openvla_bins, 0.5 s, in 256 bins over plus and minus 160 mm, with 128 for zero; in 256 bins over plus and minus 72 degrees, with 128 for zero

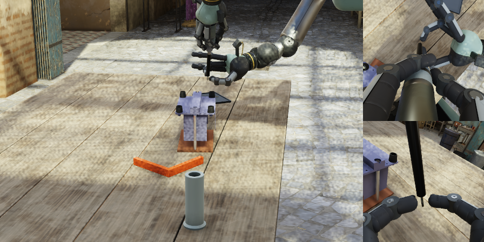R 83 -142 1910, -87 34 -34, -48 -58 66, 12, tips 0 -16 129, 23 102 130, 0 14 131, -23 100 132. L 92 -242 1822, 2 75 67, 85 -37 38, 24, tips 0 15 144, 23 6 143, 0 -26 148, -23 6 143. Camera 568, -1 -96 -29

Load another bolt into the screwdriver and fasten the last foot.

138 127 135 128 128 127 24 128 128 128 128 128 128 128 128 128 128 129 127 128 119 115 127 129 128 18 128 128 128 128 128 128 128 128 128 128 128 128
